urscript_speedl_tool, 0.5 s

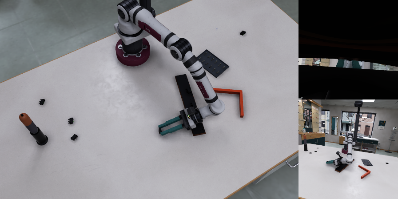R 43 1165 538, -90 37 -24, 25 0 -97, 22. Camera 1184, -1 86 51, 100 1 0

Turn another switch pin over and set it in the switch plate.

speedl(in_tool([-0.002, 0.002, 0.000, 0.00, 0.04, 0.00]), a=5)
rq_move(124)
